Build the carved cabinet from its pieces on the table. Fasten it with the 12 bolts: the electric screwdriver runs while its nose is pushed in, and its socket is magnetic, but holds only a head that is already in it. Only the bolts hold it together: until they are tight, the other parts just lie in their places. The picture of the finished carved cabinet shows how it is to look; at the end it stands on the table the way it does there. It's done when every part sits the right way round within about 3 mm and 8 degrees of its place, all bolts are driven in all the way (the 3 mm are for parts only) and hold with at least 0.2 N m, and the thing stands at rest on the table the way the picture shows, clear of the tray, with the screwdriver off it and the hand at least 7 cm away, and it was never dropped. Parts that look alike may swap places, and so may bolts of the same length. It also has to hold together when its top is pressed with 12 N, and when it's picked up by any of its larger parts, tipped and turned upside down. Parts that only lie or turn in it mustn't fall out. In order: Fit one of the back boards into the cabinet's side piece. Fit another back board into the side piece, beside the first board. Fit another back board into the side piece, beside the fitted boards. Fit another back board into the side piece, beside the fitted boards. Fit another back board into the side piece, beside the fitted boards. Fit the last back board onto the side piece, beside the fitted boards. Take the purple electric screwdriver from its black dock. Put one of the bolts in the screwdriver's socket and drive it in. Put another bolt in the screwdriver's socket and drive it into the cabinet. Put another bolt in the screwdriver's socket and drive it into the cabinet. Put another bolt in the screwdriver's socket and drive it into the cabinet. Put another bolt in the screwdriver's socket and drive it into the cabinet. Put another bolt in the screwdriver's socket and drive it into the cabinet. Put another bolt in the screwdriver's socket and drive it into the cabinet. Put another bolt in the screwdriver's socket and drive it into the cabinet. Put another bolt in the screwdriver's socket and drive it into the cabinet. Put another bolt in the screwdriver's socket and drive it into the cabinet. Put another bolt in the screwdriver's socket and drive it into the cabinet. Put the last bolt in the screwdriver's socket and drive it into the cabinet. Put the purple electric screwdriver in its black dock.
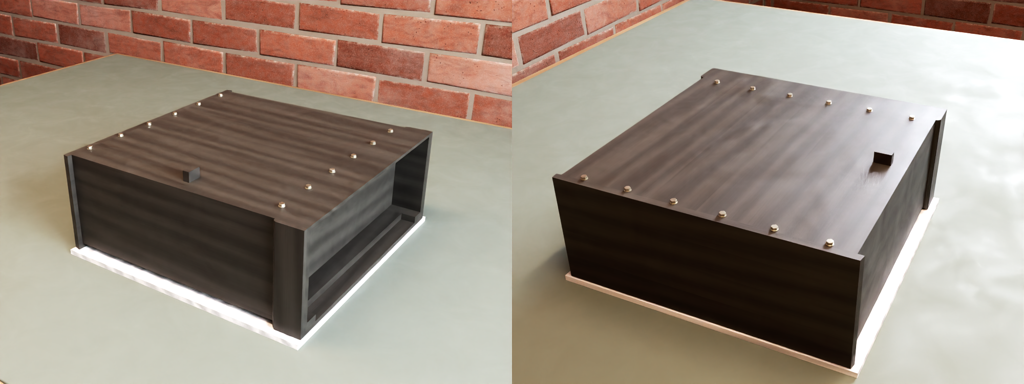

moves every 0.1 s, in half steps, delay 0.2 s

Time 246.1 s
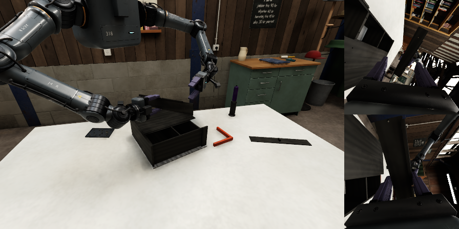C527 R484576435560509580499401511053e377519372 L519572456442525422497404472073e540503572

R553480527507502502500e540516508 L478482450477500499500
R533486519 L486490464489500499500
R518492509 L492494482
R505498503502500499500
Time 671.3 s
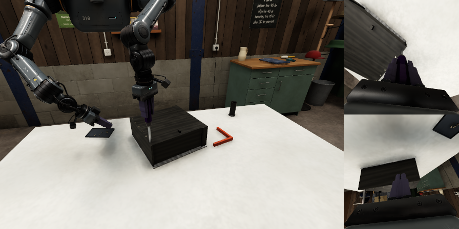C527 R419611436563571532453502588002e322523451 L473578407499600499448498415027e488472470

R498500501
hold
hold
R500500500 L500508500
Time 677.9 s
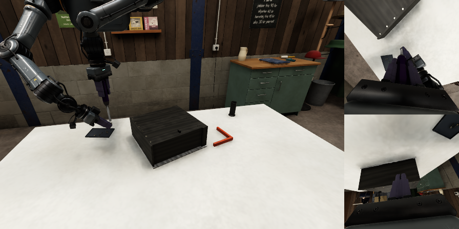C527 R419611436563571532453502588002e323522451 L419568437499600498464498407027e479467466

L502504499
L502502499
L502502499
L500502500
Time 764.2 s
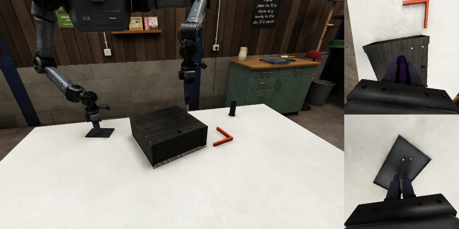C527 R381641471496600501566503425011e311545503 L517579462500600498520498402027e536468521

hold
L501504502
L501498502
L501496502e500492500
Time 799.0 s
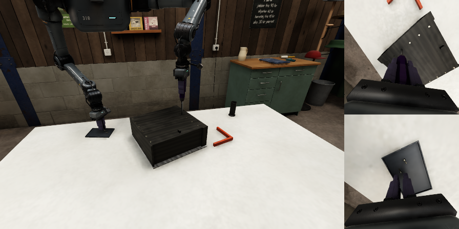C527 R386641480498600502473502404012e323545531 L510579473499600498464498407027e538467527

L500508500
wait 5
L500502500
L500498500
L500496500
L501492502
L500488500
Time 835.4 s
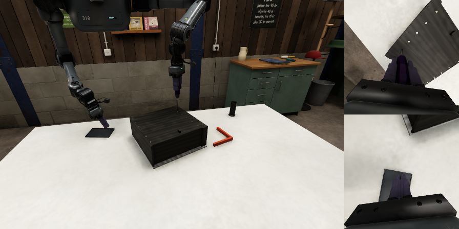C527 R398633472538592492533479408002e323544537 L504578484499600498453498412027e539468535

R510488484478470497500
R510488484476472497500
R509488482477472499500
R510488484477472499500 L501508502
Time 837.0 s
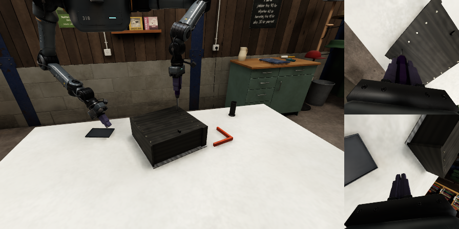C527 R407624457555577467580441494002e306543518 L504578484499600498453498412027e539468535

R510488484472476505500
R512490484473478507500
R509490482473480507500
R510488484471480507500
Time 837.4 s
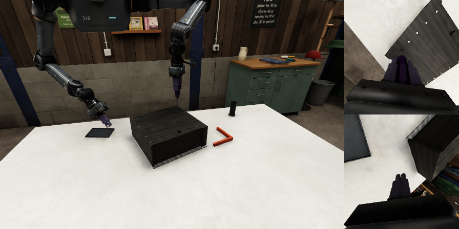C527 R410621452559571460581446524002e305543514 L504578484499600498453498412027e539468535

R510488484471478507500
R510488484471480509500
R509488482471480509500
R510490484471480509500 L501508502
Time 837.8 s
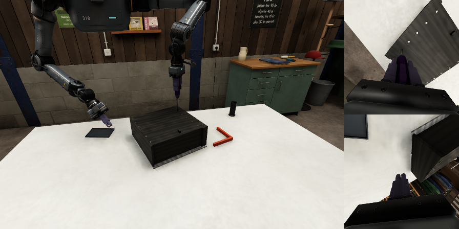C527 R412619449562565456578457545002e304542510 L504578484499600498453498412027e539468535

R512490484469482508500
R512488484470482510500
R511486482470482510500
R508488480473484509500
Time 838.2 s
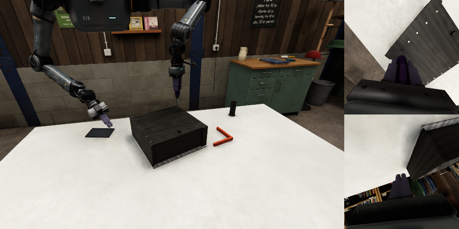C527 R415616444565558450571478567002e305542506 L504578484499600498453498412027e539469535

R511488482477488507500
R513488481483492507500
R513488481489494504500
R508490487494496502500
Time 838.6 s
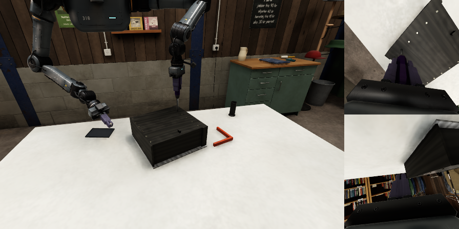C527 R417613440567552447564496577002e306542502 L504578484499600498453498412027e539469535

hold
hold
L500508500
hold
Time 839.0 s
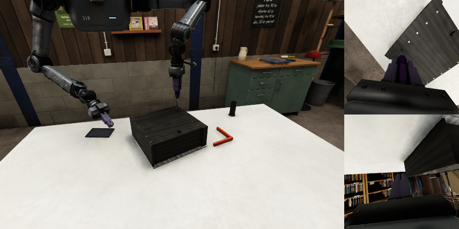C527 R419611437567551446562500578002e307543500 L504578484499600498454498411027e539469535

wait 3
L500504500
L500500500
L501496502
L501494502
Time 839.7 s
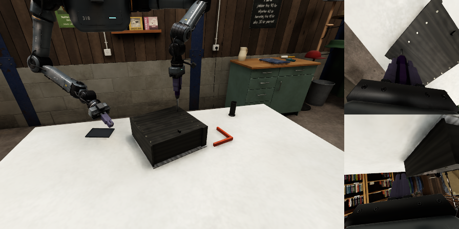C527 R419611438567551446562500578002e307543500 L504578484499600498453498412027e539469535

L501492502
L502484499
L502478499
L500478500
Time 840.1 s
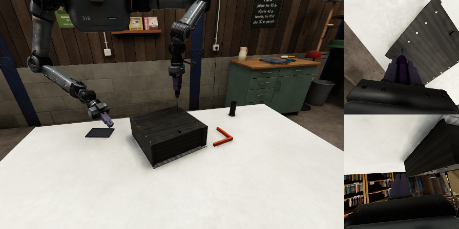C527 R419611438567551447562500578002e307543500 L504577484499600497453497412027e539468536

L500478500
L499478498
L500482500
L500486500
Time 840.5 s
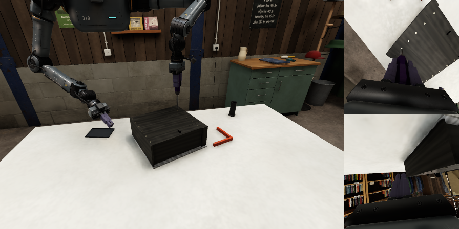C527 R419611438567551447562500578002e307543500 L504573484499600497453497412027e540467538

L500490500
L500492500
hold
hold
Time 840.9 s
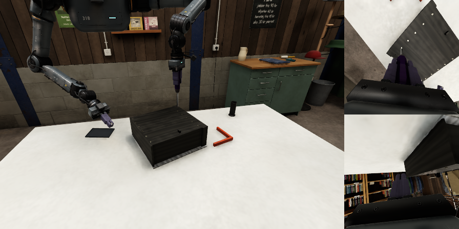C527 R419611438567551447562500578002e307543500 L504570484499600497453497412027e540466539

hold
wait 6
L494498496
L479496488
L462494479
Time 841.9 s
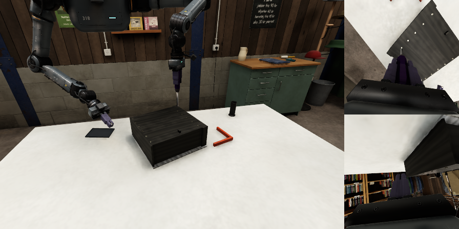C527 R419611438567551446562500578002e307543500 L504569484499600498453497412027e540466539

L441492469500498500500
L424490460500494500500
L414490454500494500500
L409492452501494502500
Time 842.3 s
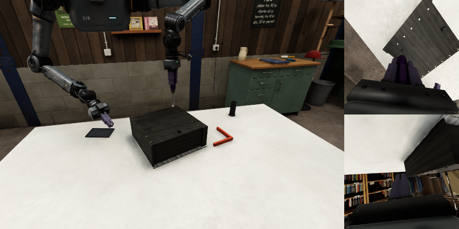C527 R419611438567551446562500578002e307543500 L495568479499600498454497411027e538466530

L406492451501492502500e452500398
Re498498494 L406494451500492500500
L407494448500492500500
R499500498 L406494449500492500500
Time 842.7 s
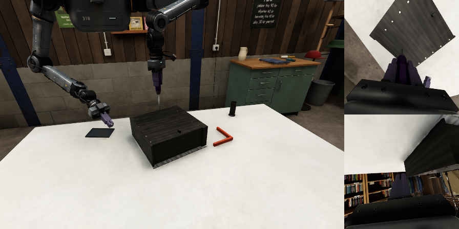C527 R419611438567551446562500578002e307544500 L475567469499600498459498409027e530467507

L407498452500492500500
L406496451498492501500
L406494449498492501500e417500432
L406494449500492500500e409484435
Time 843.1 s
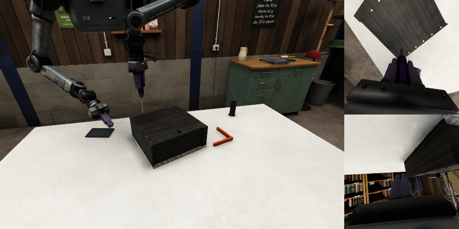C527 R419611438567551446562500578002e307542499 L454566457499600498465498407027e514468487

Re499500498 L408498450500494500500
L414498454500494500500
L421498458
L438504470
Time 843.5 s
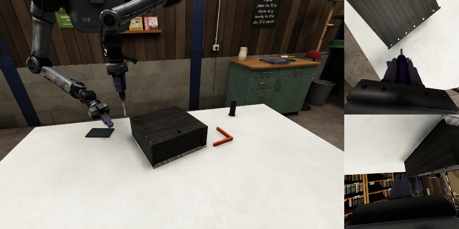C527 R419611438567551446562500578002e306543499 L434566446500600498470498405027e495467473

L459504478498500501500
L479506486
hold
hold
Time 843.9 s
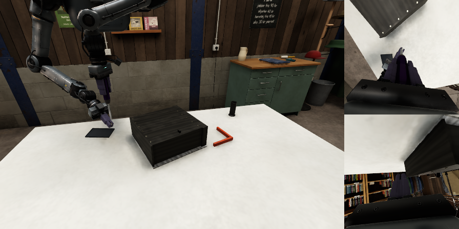C527 R419611438567551446562500578002e307543499 L420566439500600498472498404027e481469467

L500498500
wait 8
L500500500
L502504499500496500500
L504508501500494500500
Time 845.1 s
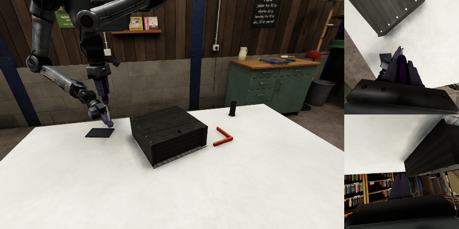C527 R419611438567551447562500578002e307543499 L418567438499600497472497404027e480469467

L506508500500492500500
L506508498500492500500
R500498500 L503506497500494500500
L502504499500494500500
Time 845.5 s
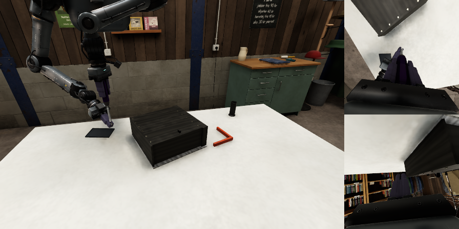C527 R419611438567551447562500578002e307543499 L419568438500600498475497403027e480470467

L502504499
L502504499
L500502500
L500502500
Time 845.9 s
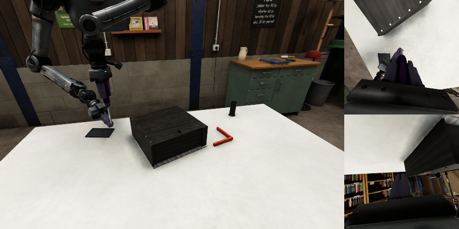C527 R419611438567551447562500578002e307542499 L420570437500600497480497402027e480472467

L500502500
hold
L500500500
hold
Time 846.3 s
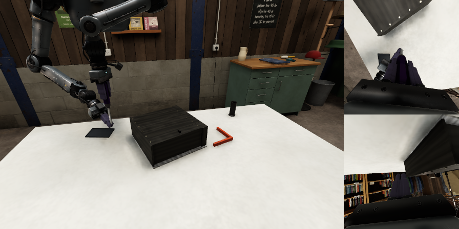C527 R419611438567551447562500578002e307542499 L420571437500600497480497402027e480472467

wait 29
R499500498498500501514
R499500498498500501509
hold
hold
hold
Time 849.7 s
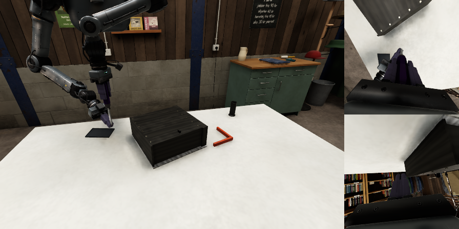C527 R419611437567551446562501578002e307543499 L420571437500600497480497402027e480472467

hold
hold
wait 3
L502496499
L500488500
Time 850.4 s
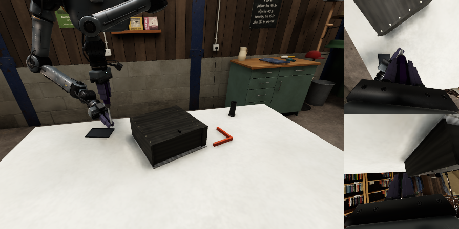C527 R419611437567551446562501578011e307543499 L420571437500600498480498402027e480472467

L502478499
L511478507
R499498503 L522482516
R487490513 L539490529e543486516
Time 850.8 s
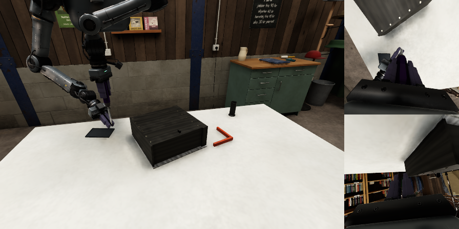C527 R419611437567551446562501578011e307543499 L420570438500600497480497402027e481471467

R471480520e463486510 L557496538
R447472517499498504500 L570498549e574492533
R425470510500494513500 L578498559
R415474490497484528500 L577496557
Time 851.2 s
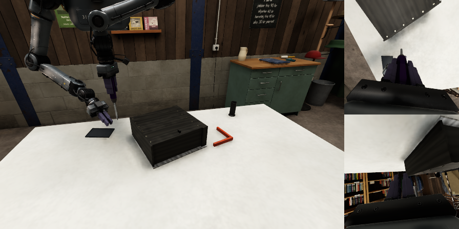C527 R415608440567551446562501578011e303540500 L429566443500600497480497402027e490469471

R410486476493474544500 L578500559
R412492470493468551500 L579500556e573490556
R414494469495464550500e454442435 L580500558
R414492469497462549500 L580498558
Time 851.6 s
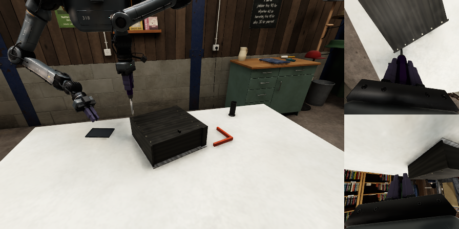C527 R400603439562561451554512583011e287530494 L444566455500600497480497402027e508468482

R414492467501460550500 L579498556
R412496468505458549500 L580502560
R411494466506456544500 L580498558
R409494466508454544500 L578500559
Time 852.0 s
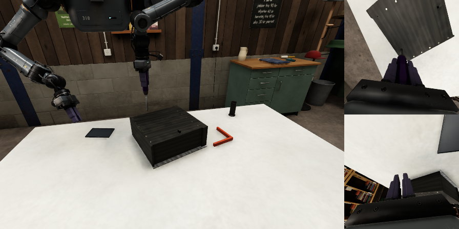C527 R378601431545583465516531594011e278517481 L464567470500600497480497402027e524465498

R409492471512452542500 L578502559
R410490470515452539500 L579504556
R412490470518454536500 L576506553
R419490470516460530500 L565510546
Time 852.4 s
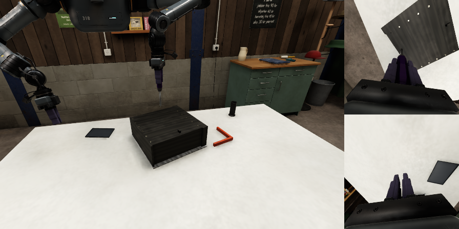C527 R358599424524595482473524593011e278509470 L481567483499600497480497402027e536466521

R428490473514468523500 L550518536
R445492480511480513500 L526524521
R464494486 L508524506
R480498492501498502500 L502514499
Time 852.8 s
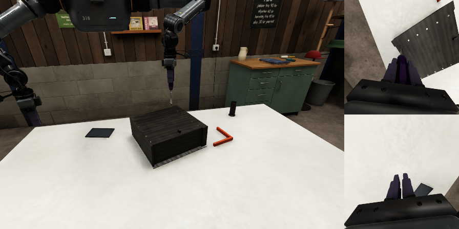C527 R340597418505600498443505582011e282506462 L496570494500600497479497402027e540467543

hold
R502500499
hold
hold
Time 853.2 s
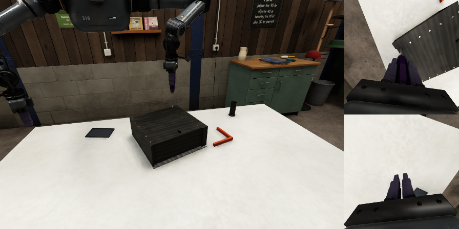C527 R335596416503600500440502580011e281504461 L497573495500600497480497402027e540468543

R500500500
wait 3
L500498500
hold
hold
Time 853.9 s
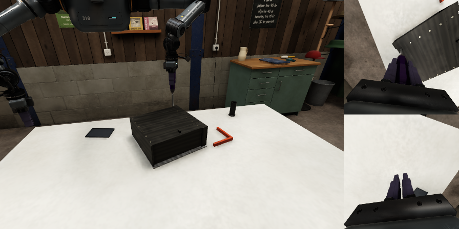C527 R335596416503600500440502580011e281504461 L497573495500600497480497402027e540468543

hold
hold
hold
hold
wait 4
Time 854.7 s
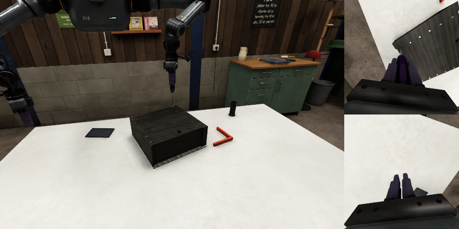C527 R335596416503600500440502580011e281504461 L497573495500600497480497402027e540468543

hold
hold
hold
hold
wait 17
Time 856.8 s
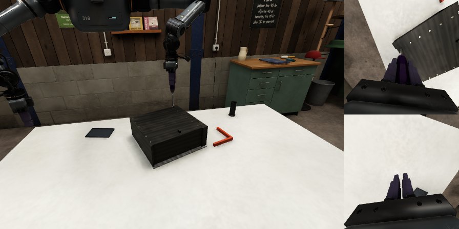C527 R335596416503600500440502580011e281504461 L497573495500600497480497402027e540468543

hold
hold
hold
hold
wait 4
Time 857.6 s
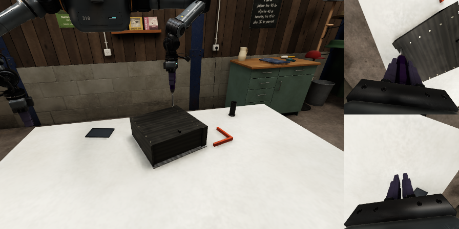C527 R335596416503600500440502580011e281504461 L497573495500600497480497402027e540468543

hold
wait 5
L504502499
hold
L504502501
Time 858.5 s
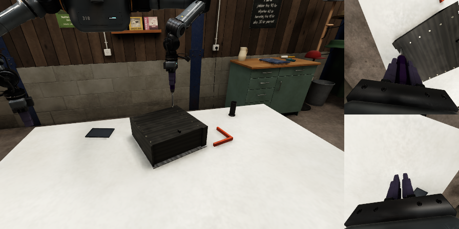C527 R335596416503600500440502580011e281504461 L497573495500600497480497402027e540468543

L504502501
L502504499
hold
L499502498
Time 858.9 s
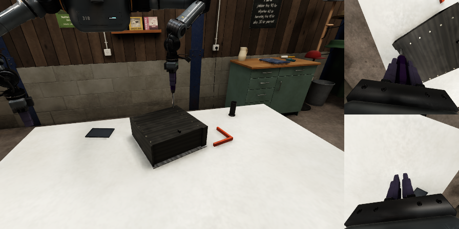C527 R335596416503600500440502580011e281504461 L498574495500600497480497402027e540469543

L500502500
L500502500
L502502499
L502502499
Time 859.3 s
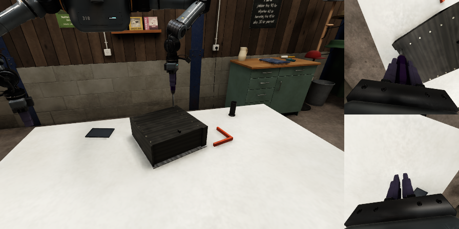C527 R335596416503600500440502580011e281504461 L497575494500600497480497402027e540469543

hold
L500500500
hold
hold
hold
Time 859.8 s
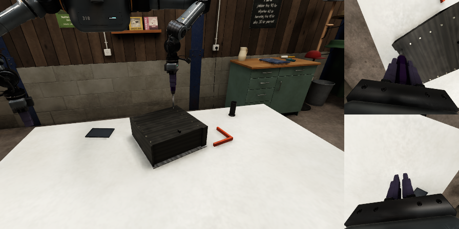C527 R335596416503600500440502580011e281504461 L498576494500600497480497402027e540469543

hold
L500500500
L500502500
L500504500
L500506500
L500508500
L500510500
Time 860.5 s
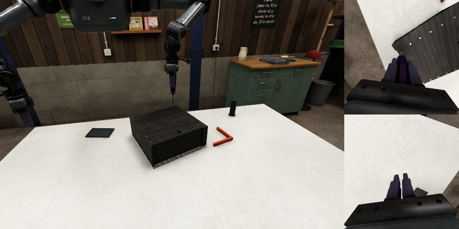C527 R335596416503600500440502580011e281504461 L497577494500600497480497402027e540469542

L500510500
hold
hold
hold
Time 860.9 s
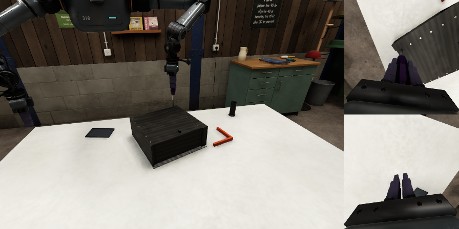C527 R335596416503600499440502580011e281504461 L498578494499600498480498402027e540470542

hold
hold
hold
L500508500
